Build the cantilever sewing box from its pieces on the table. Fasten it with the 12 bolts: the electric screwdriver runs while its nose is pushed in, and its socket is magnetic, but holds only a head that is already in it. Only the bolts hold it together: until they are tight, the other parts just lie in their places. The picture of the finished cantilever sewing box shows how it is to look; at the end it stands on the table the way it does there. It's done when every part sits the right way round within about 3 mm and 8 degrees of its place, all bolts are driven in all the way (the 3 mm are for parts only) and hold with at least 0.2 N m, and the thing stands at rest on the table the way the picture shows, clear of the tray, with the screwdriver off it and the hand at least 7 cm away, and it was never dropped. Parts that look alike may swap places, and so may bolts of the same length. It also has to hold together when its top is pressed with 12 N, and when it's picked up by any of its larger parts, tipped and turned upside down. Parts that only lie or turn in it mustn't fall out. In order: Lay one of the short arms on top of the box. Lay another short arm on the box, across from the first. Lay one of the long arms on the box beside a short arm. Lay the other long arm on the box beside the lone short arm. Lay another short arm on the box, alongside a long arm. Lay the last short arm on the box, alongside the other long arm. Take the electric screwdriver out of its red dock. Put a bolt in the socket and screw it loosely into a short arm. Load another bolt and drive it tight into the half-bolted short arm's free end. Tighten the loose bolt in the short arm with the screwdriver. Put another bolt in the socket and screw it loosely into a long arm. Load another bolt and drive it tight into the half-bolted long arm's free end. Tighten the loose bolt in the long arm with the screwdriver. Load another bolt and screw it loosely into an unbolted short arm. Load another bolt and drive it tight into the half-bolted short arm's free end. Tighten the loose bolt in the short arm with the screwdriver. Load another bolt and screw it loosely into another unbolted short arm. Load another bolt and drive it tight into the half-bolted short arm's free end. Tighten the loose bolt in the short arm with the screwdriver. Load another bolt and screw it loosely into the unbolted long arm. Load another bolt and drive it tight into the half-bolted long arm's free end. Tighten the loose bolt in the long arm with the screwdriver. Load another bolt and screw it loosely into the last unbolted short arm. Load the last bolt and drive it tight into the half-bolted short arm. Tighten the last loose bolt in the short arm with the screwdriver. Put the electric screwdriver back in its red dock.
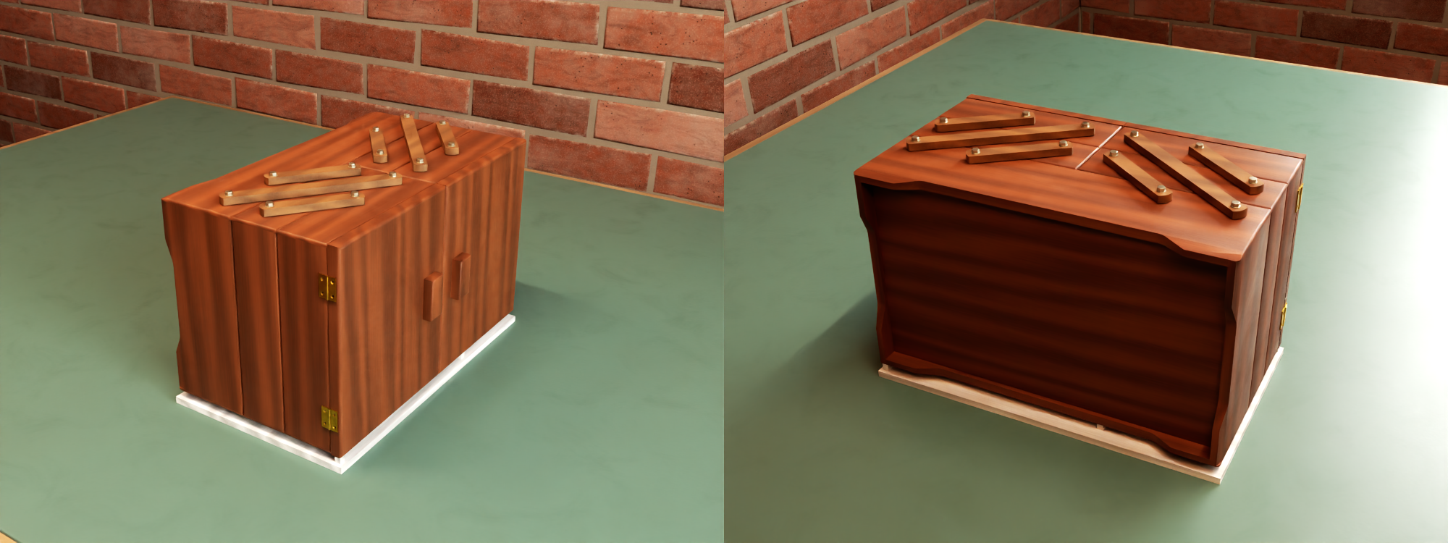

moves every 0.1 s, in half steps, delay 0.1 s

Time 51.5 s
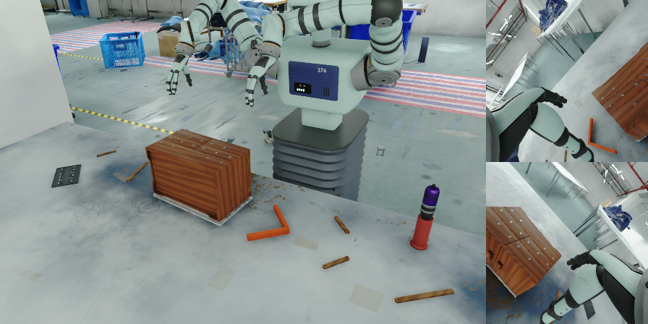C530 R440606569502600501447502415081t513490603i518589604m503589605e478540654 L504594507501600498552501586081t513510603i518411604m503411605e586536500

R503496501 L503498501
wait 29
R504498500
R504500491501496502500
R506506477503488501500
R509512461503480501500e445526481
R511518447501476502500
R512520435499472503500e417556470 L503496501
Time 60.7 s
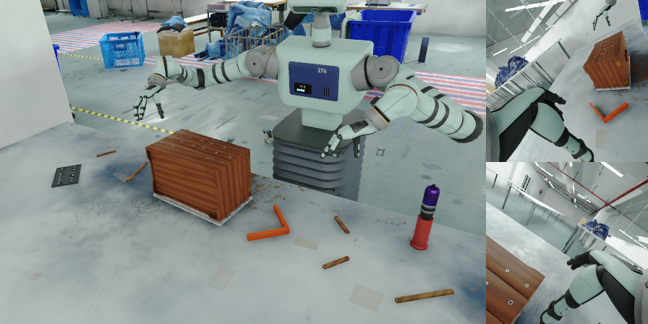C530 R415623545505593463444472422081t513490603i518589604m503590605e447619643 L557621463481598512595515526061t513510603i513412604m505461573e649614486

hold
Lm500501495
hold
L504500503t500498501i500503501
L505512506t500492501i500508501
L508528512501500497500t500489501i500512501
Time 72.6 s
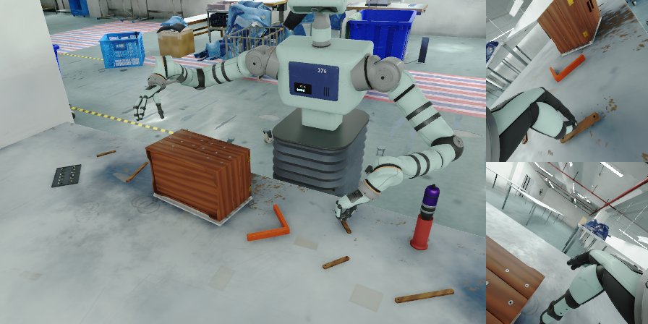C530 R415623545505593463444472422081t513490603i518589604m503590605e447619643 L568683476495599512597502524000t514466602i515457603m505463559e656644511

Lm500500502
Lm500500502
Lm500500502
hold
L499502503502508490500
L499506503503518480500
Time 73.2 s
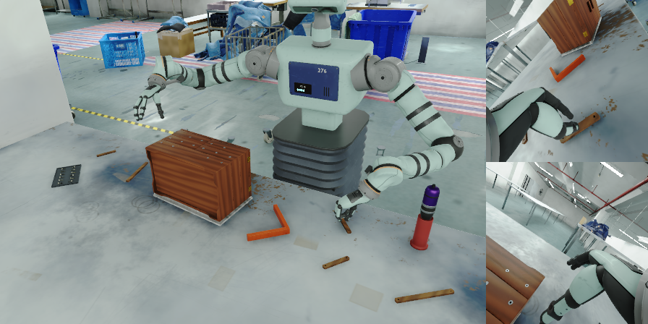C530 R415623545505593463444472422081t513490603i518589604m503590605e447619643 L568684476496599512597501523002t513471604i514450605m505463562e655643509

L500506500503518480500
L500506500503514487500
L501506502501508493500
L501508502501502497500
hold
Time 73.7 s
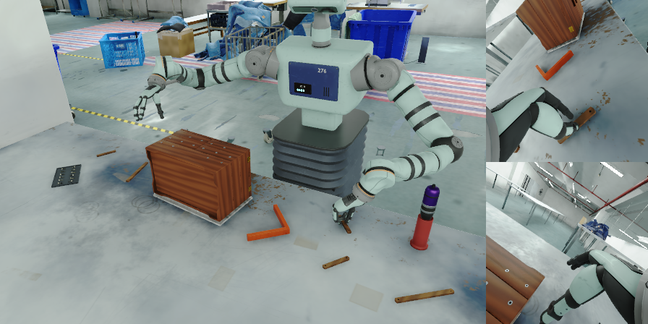C530 R415623544505593463444472422081t513490603i518589604m503590605e447619643 L568686477511598514599487511002t513471604i514450605m505463562e651641504

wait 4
L503500501
hold
L505502502
L510502502
L513500503
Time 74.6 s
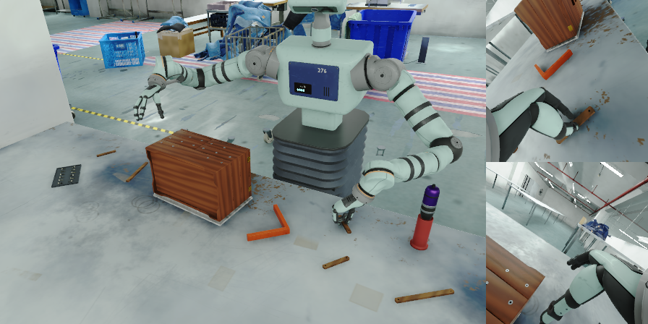C530 R415623545505593463444472422081t513490603i518589604m503590605e447619643 L568687477511598514599488511001t513470604i514450605m505463562e651641504

L511500503t500502501
L511500503
L513498503i499500500
L513498503499500503500
L510498502498500505500t500499499
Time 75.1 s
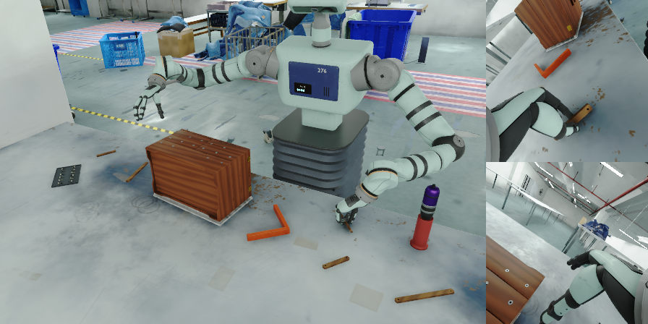C530 R415623545505593463444472422081t513490603i518589604m503590605e447619643 L571687477510598514599488511003t513472605i513450605m505463562e654640506

L507500501499498512500t500493499i500504500
L503500501499498521500
L503500501497498520500t500495500i501505500
Lt501500500i500501500
Lt501496498i501505498m500500499
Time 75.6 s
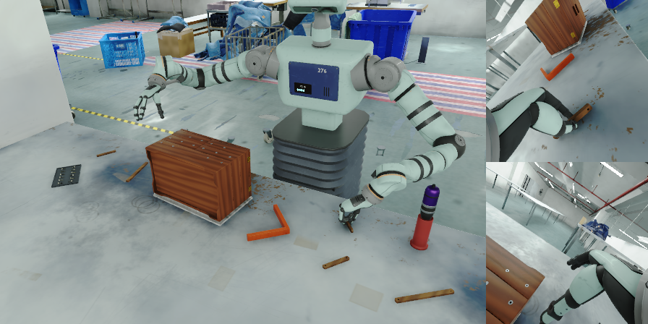C530 R415623545505593463444472422081t513490603i518589604m503590605e447619643 L571687477497599513599501513000t513468605i513452606m505463562e657643511

Lt501492496i502509496m500500497
L501498502t501490496i502510496
L501494502m500500497
L503490501m500500497
L504486503
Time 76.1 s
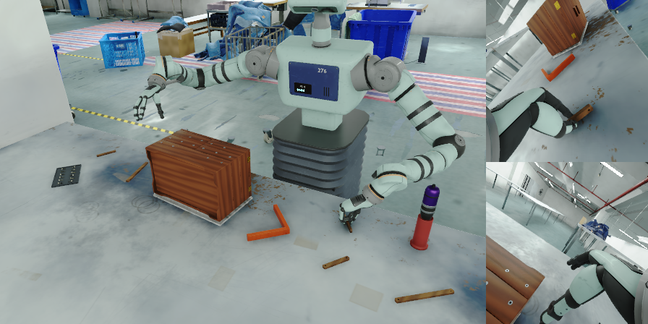C530 R415623545505593463444472422081t513490603i518589604m503590605e447619643 L571687477497599513599501513000t513468604i514454605m505463559e657642511

L501486502m500500497
L501492502
Lm500500497
hold
Lm500500498
Lm500499498
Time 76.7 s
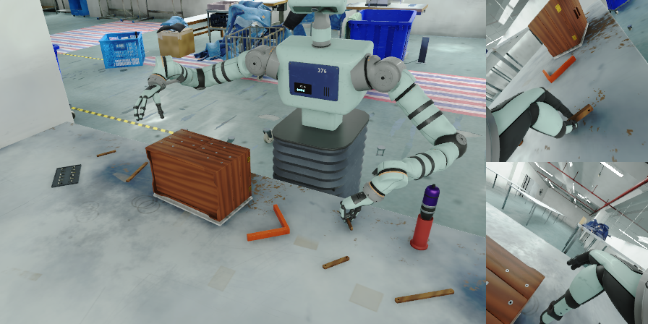C530 R415623545505593463444472422081t513490603i518589604m503590605e447619643 L571685477497599512599501513000t513468604i514454605m505463554e658642511

hold
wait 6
L500492500
L500486500t502491497
L496476502500498500500
L491464505e497492490
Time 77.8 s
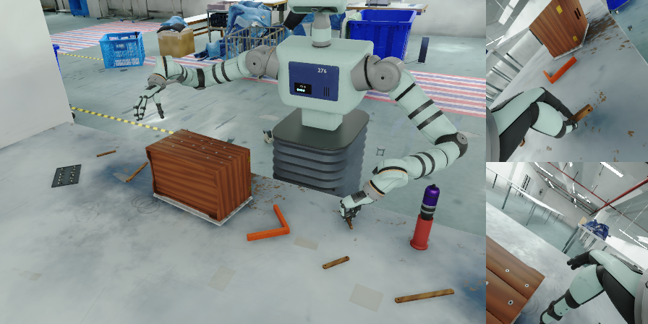C530 R415623545505593463444472422081t513490603i518589604m503590605e447619643 L571682477497599512599501513000t513468604i514454605m505462553e658641510

L484454508500498500500
L478448509
L471450513501498502500
L467454515501496502500
L463456515
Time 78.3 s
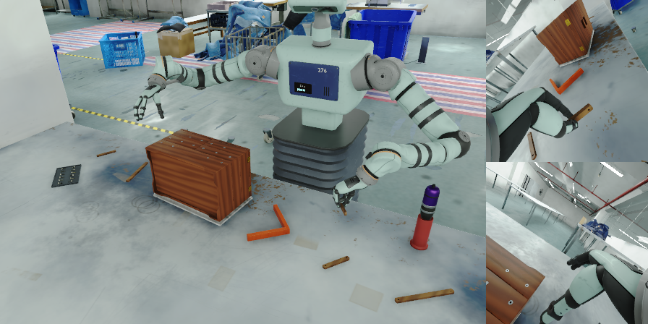C530 R415623545505593463444472422081t513490603i518589604m503590605e447619643 L564670480497599512599501516000t513468604i514454605m505462553e655637504

L458458515500498500500
L456460516500498500500e463500472
L456464516500498500500
L456466516500498500500
L458466515499496503500
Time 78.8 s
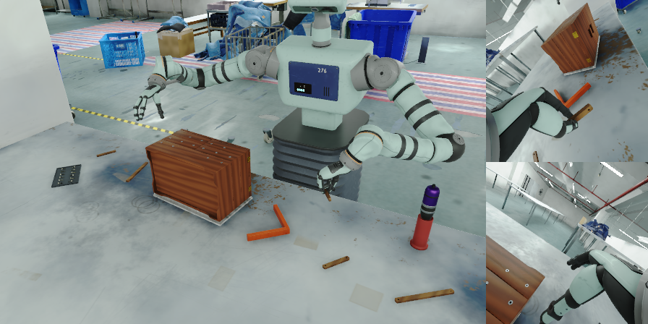C530 R415623545505593463444472422081t513490603i518589604m503590605e447619643 L551660484497599512598500518000t513468604i514454605m505462553e645635495

L459468516
L459468516500498500500
L458470515500498500500
L454470512
L454470512501498502500e447498480
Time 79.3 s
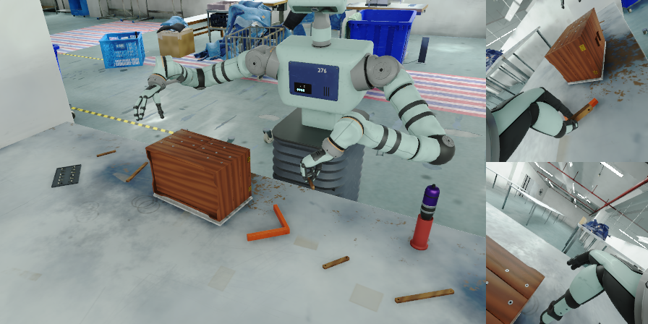C530 R415623545505593463444472422081t513490603i518589604m503590605e447619643 L539652487497599512598501520000t513468604i514454605m505462553e633633488

L455470514501496502500
L455470517
L455472518498498501500
L457472517
L457472517500498500500
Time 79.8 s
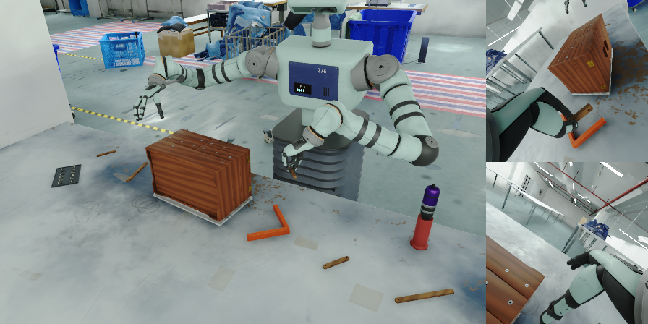C530 R415623545505593463444472422081t513490603i518589604m503590605e447619643 L526645491496599511597501522000t513468604i514454605m505462553e619630483

L455474518500496500500
L455474518e444492495
L455474517499498503500
L453474517499498503500
L455476517500496500500
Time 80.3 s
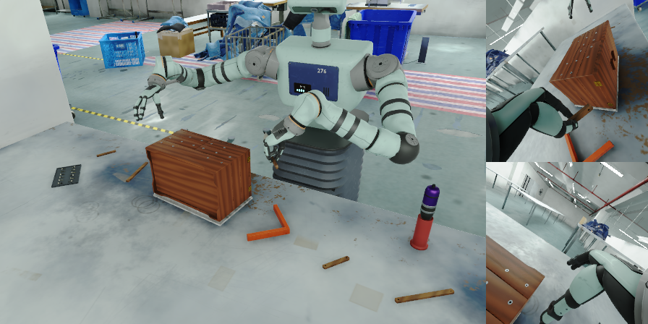C530 R415623545505593463444472422081t513490603i518589604m503590605e447620643 L512639496496599511597501525000t513468604i514454605m505462553e603626481

L455476518
L454476519499498503500
L453478517499498503500
L454480519500496500500
L454478519e446486514
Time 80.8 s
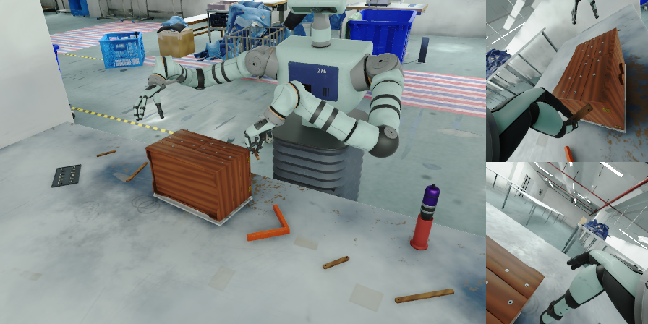C530 R415623545505593463444472422081t513490603i518589604m503590605e447619643 L498633501497599511596500528000t513468604i514454605m505462553e589620482

L453478517499498503500
L454480515499498503500
L455482517
L454484519498496501500
L454486519
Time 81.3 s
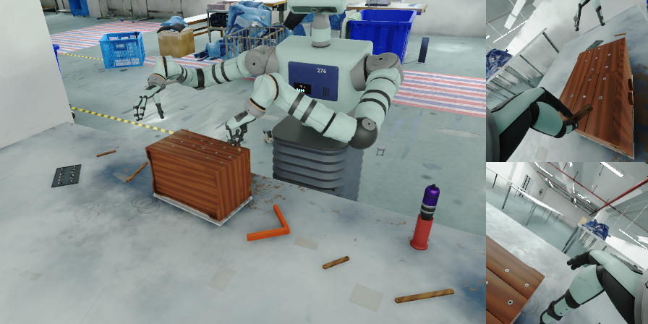C530 R415623545505593463444472422081t513490603i518589604m503590605e447619643 L484629505496599510595500530000t513467604i514454605m505462553e575615487

L454488519499498503500
L454490519499498503500
L454494519501496502500
L455502517e464474521
L458510515498498501500
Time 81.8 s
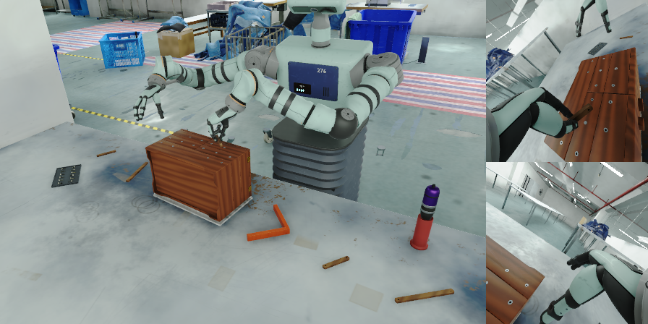C530 R415623545505593463444472422081t513490603i518589604m503590605e447619643 L470628510496599511595500532000t513467604i514454605m505462553e563609493

L466518513498498501500
L476526510499498503500
L487522505
L496514502
L502508499
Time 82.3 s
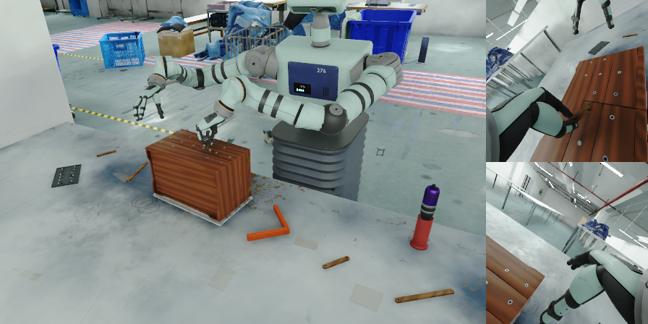C530 R415623545505593463444472422081t513490603i518589604m503590605e447619643 L464634512495599510594501533000t513467604i514454605m505462553e559610498

hold
hold
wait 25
Lt502492498i501507498
L504500500495500498500t502493498i500506498
L506502499492500497500t502494498i500505498
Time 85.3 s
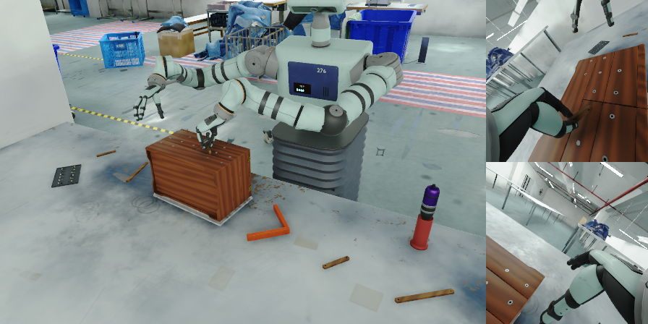C530 R415623545505593463444472422081t513490603i518589604m503590605e447619643 L464635512495599509594501534000t514467604i514453605m505462553e559610498

L504506500495500498500t501495498
L504508498496500500500i501505498m500500501
L504508498t500496499
L504506500
Li500504499m500500501
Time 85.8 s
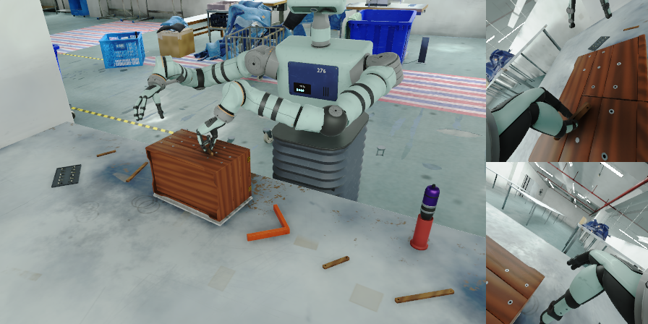C530 R415623545505593463444472422081t513490603i518589604m503590605e447619643 L464638511496600505594502533000t514468604i514453605m505462554e559612498

hold
L503498501
Lm500501501
hold
hold
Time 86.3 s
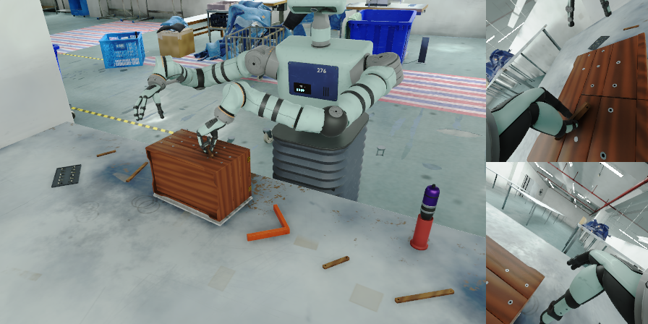C530 R415623545505593463444472422081t513490603i518589604m503590605e447619643 L464638511496600505594502533000t514468604i513453605m506463555e559612498

hold
hold
hold
Lt500496499
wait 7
Lt499496499
hold
hold
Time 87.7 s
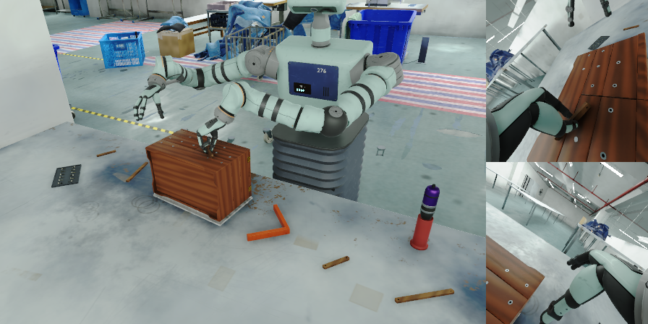C530 R415623545505593463444472422081t513490603i518589604m503590605e447619643 L464638511496600505594502533000t514468604i513453605m506463555e559612498

L503498501500502500500
L503496501500508500500
L503494501500512500500
L503496501500514500500t500495498i501505498
L503498501498514501500t500496499i501504499
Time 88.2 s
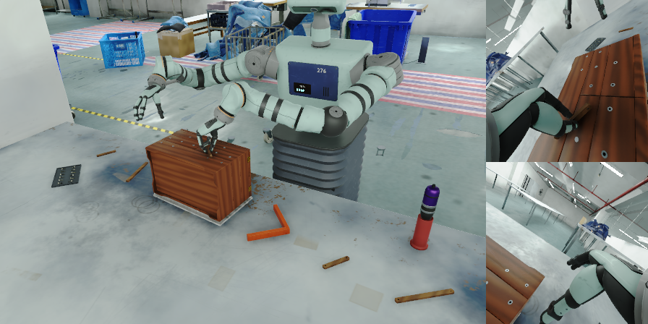C530 R415623545505593463444472422081t513490603i518589604m503590605e447619643 L464638512497600505596502527000t513468604i513453605m506463555e559612498

Lt500499500i500501500
L504496500501502502500t500501500i500499500
Lt500502500i499498500
Lt500502500
Lt500503500i499497500
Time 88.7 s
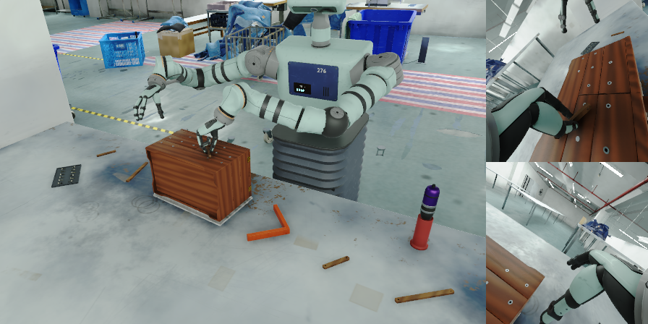C530 R415623545505593463444472422081t513490603i518589604m503590605e447619643 L464638512496600505597502522000t513469604i513451605m506463555e560612497

Lt500504500i499496500
Lt500505500
Lt500503500i500498500
Lt500501500
hold
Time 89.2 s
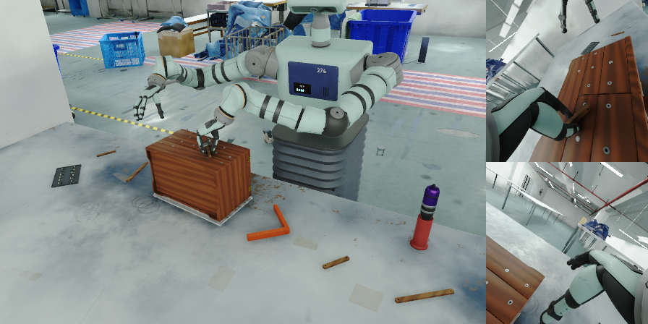C530 R415623545505593463444472422081t513490603i518589604m503590605e447619643 L464638512496600505597502522006t513474604i513448605m506463556e560612497

Lm500500501
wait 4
L498494501
L494492501
L492492502m500500502
L493492499m500500504
L492490497500500500500m500500504
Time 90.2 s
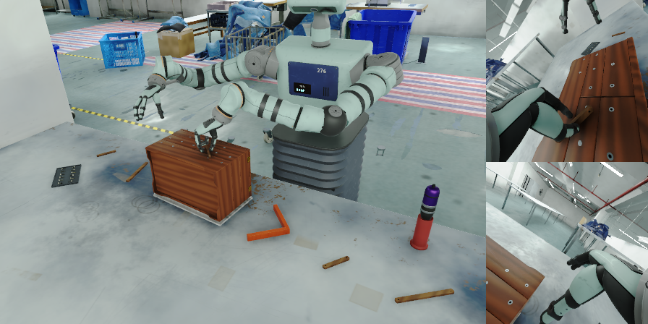C530 R415623545505593463444472422081t513490603i518589604m503590605e447619643 L462637512496600505597502522006t513474604i513448605m506463557e558611499

L493490499m500500504
L500488500m500500502
L505484502m500500502
L505486502
hold
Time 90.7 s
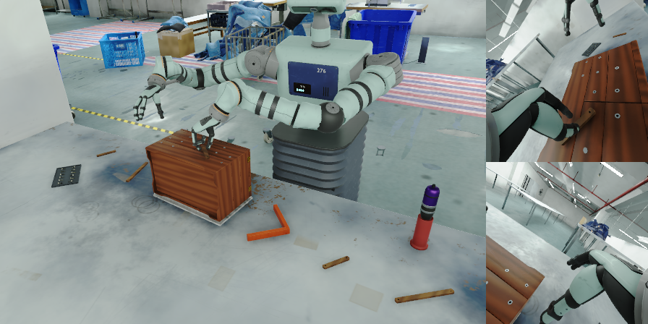C530 R415623545505593463444472422081t513490603i518589604m503590605e447619643 L461635511497600505597502522006t513474604i513448605m506463561e557609499

hold
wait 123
L504496500t500499500i500501500
L509490495500496500500t500497499i500503499
L515482490500490500500t500495499i500506499m500500498
L532476479500482500500t500495499m500500497
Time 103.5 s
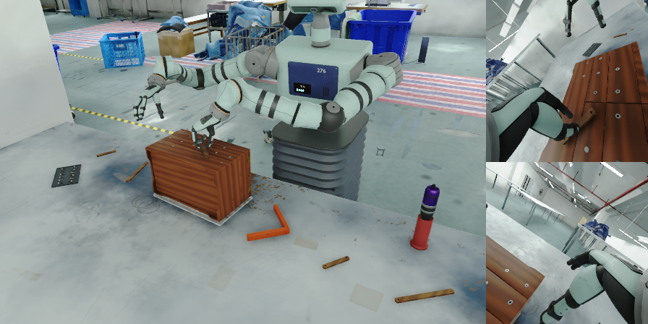C530 R415623545505593463444472422081t513490603i518589604m503590605e447619643 L462633510497600505597502525003t513472604i513449605m506463562e558608498

L550474466501474502500
L567486450501466502500t500502501i500497501m499500500
L577500440500464500500i500497501m500500502
L581512438502464499500
L581520438502462499500m500500502
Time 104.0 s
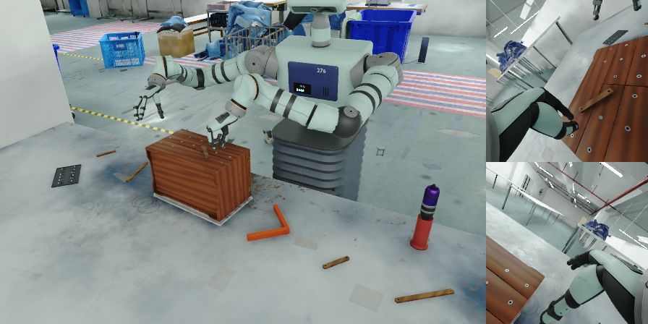C530 R415623545505593463444472422081t513490603i518589604m503590605e447619643 L477631498494600504586503551001t513471604i514451605m505463561e572611487

L579526439500462500500
L578532442500462500500
L576534443502462499500
L575534444502464499500
L575536444501464502500
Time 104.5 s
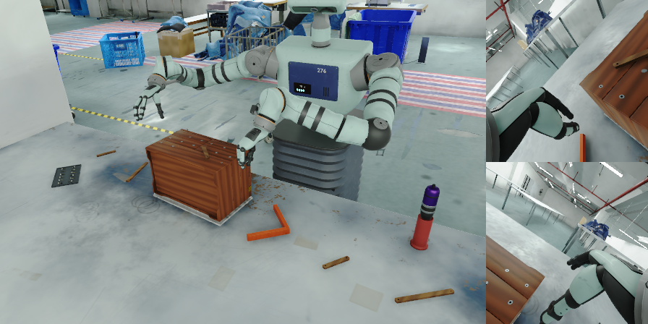C530 R415623545505593463444472422081t513490603i518589604m503590605e447619643 L498639481492600503563503578002t513472605i514450606m505463562e590617481

L576538443500462500500
L575538444500462500500
L573536445500462500500
L572536447500464500500
L572538447500464500500e549510500
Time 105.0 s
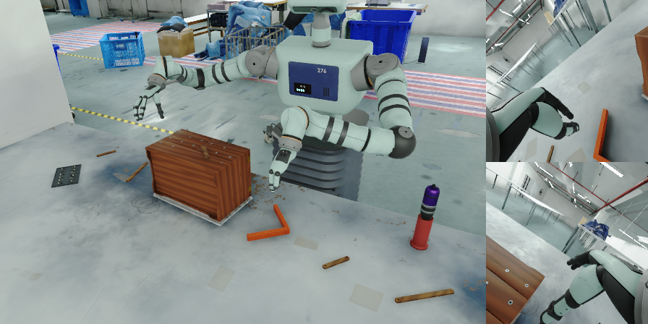C530 R415623545505593463444472422081t513490603i518589604m503590605e447619643 L518650464490599500531503595002t513472605i514450606m505463562e607623480

L572538447501462502500
L572540447501462502500
L569544447500464500500
L567546447500464500500
L566548448501462502500
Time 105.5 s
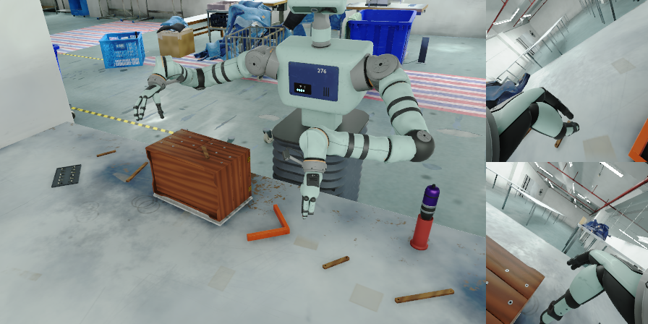C530 R415623545505593463444472422081t513490603i518589604m503590605e447620643 L537662449489599497496502600002t513472605i514450606m505463562e619626481

L563552448501462502500
L557552453500466500500
L551552463500470500500e506510508
L538546474500476500500
L522538486498484501500
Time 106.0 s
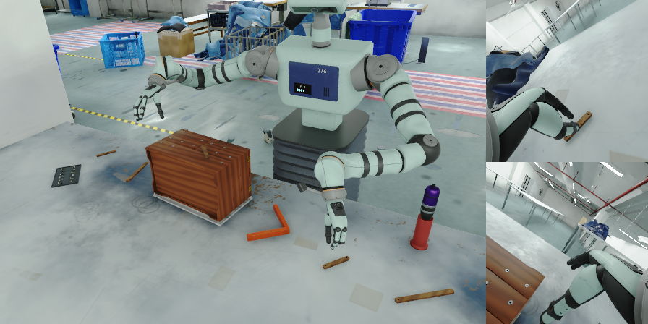C530 R415623545505593463444472422081t513490603i518589604m503590605e447619643 L553677436489599495465501594002t513472605i514450606m505463562e622630484

L512528496498492501500
L504514500
L503506501
L503500501500500500500
hold
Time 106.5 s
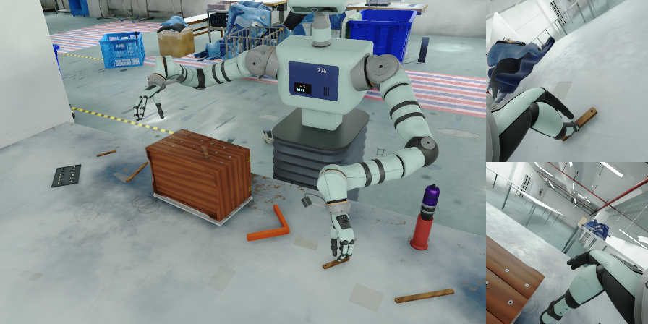C530 R415623545505593463444472422081t513490603i518589604m503590605e447619643 L555683434489599494459501591002t513472605i514450606m505463562e622632485

hold
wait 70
L502498499503500501500
L503504492514502506500
L503508487521504510500
L504508491515502508500
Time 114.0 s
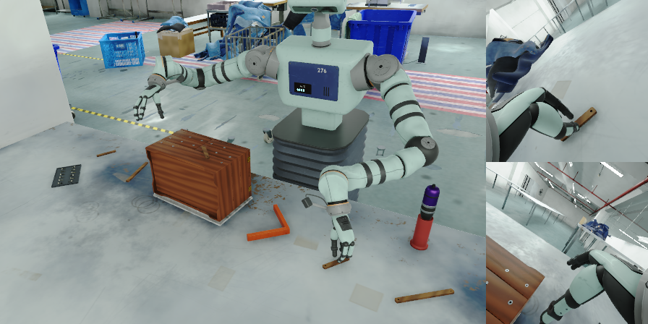C530 R415623545505593463444472422081t513490603i518589604m503590605e447619643 L555684433487599501460494592002t513472605i514450606m505463562e622631484

L504506495507500505500
L502506499
L501504502
hold
hold
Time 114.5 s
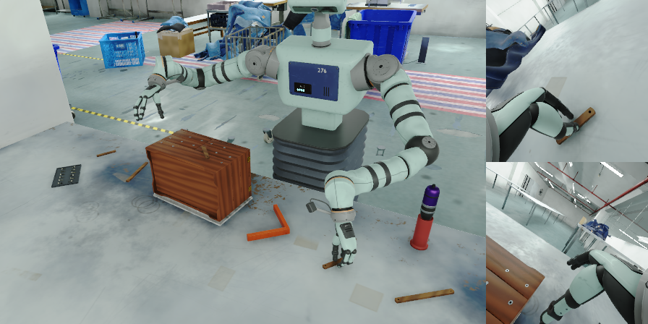C530 R415623545505593463444472422081t513490603i518589604m503590605e447619643 L555687433484598506461488591002t513471604i514450606m505463562e622631485

hold
hold
hold
L502500504
hold
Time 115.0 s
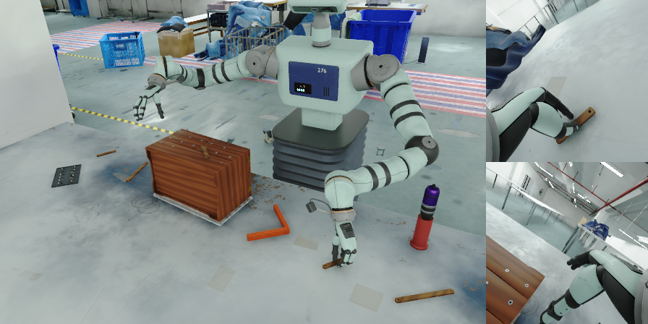C530 R415623545505593463444472422081t513490603i518589604m503590605e447619643 L555687433484598506461488591002t513471604i514450606m505463562e622631485

L501500506t499501500
L497500508
L496500509
L498498510
L499498512i499500500
